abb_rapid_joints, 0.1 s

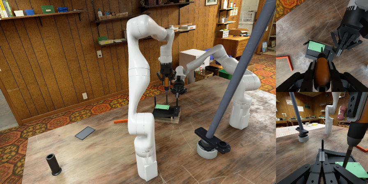R joints -29 81 -58 83 -5 82 120, 389 -118 140, -70 69 -21, 70 71 0, 0. L joints 34 34 -22 74 13 75 154, 422 -49 247, 0 0 -100, -50 -87 0, 30. Camera -446 567 708, 82 -37 -44, -45 -89 -9
T_ROB_R: MoveAbsJ [-28.5,81.0,-57.8,83.1,-5.4,81.7,119.5], vmax, fine, tool0;
T_ROB_R: g_MoveTo 0.0;
T_ROB_L: MoveAbsJ [33.7,33.8,-22.2,73.9,12.6,74.6,153.9], vmax, fine, tool0;
T_ROB_L: g_MoveTo 30.1;

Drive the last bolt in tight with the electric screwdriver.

T_ROB_R: MoveAbsJ [-28.5,80.9,-57.5,83.1,-5.0,81.2,119.6], vmax, fine, tool0;
T_ROB_L: MoveAbsJ [33.7,33.8,-22.2,73.8,12.6,74.7,153.9], vmax, fine, tool0;
T_ROB_L: g_MoveTo 0.2;
